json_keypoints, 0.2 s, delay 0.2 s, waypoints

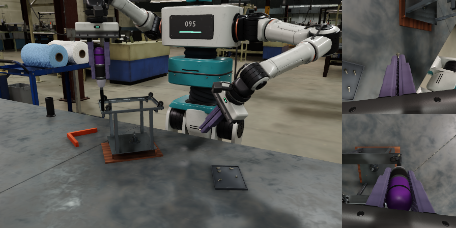R 561 -118 308, 1 0 -100, 63 -78 0, 33. L 416 196 134, -19 -63 -76, -41 -65 64, 2. Base. Camera 1268 562 459, -83 -48 -29, -50 86 0
{"right": {"points": [560.5, -118.1, 427.7, 544.7, -97.4, 307.6, 577.6, -138.3, 307.7]}, "left": {"points": [439.0, 271.3, 225.0, 411.8, 188.9, 141.4, 420.9, 203.0, 127.3]}, "base": [0.0, 0.0, 0.000]}

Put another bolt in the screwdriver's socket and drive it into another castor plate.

{"right": {"points": [560.8, -118.6, 422.6, 547.8, -101.3, 302.6, 574.6, -134.5, 302.5]}, "left": {"points": [404.1, 240.6, 243.1, 371.6, 147.2, 174.4, 388.9, 150.4, 164.8]}, "base": [-0.5, 0.0, 0.001]}
